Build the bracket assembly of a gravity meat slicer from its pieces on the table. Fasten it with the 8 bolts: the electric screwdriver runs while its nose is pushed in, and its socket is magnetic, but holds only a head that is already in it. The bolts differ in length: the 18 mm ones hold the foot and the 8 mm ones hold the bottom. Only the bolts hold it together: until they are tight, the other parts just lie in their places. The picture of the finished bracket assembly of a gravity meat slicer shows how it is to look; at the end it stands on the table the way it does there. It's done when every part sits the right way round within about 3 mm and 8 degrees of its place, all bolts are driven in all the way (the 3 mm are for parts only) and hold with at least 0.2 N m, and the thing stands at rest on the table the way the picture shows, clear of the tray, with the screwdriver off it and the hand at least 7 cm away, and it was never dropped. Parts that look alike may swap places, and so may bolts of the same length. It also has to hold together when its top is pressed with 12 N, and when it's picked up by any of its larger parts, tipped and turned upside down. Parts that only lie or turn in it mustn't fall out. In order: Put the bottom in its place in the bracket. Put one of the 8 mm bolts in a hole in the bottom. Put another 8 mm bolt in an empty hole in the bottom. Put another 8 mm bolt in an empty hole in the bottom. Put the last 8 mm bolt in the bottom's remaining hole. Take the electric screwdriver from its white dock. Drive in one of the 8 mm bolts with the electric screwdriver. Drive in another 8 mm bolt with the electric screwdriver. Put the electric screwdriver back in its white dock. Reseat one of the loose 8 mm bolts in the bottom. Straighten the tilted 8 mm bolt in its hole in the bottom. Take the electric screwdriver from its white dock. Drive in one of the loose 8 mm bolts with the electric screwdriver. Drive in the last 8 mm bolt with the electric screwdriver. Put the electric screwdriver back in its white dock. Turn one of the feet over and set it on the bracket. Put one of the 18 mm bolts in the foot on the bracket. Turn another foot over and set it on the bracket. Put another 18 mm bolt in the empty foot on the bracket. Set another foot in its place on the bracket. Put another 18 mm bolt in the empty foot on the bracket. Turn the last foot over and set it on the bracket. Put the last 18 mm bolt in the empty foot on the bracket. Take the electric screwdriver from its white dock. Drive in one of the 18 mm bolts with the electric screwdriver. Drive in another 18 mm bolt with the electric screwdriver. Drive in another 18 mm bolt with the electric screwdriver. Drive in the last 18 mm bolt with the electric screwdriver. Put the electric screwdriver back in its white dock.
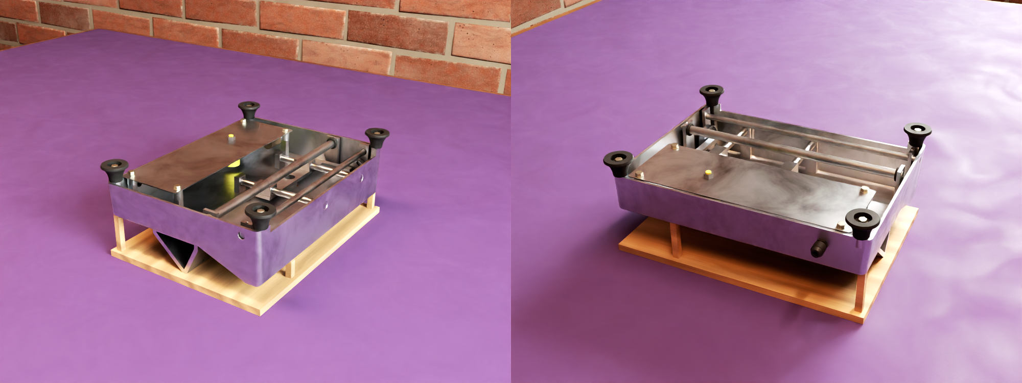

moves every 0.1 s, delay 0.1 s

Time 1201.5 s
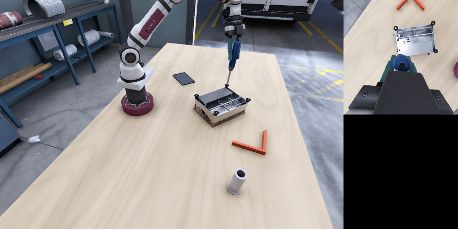C541 R578592452513593466405502469029

R500500500500481501500
R500500500500481500500
R501499500500481500500
R501498500499480500500
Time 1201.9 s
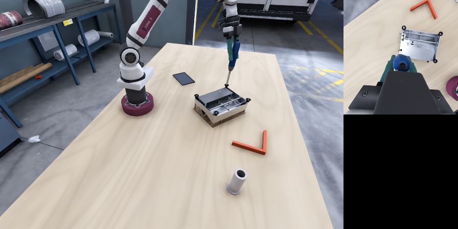C541 R578592453521593472418501443029

R501499500500482500500
R500500500500489500500
R500500500500496500500
R499501501
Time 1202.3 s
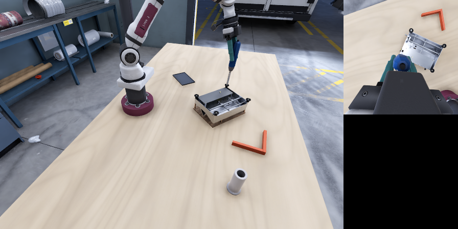C541 R578592453528593477434501425029

hold
hold
hold
hold
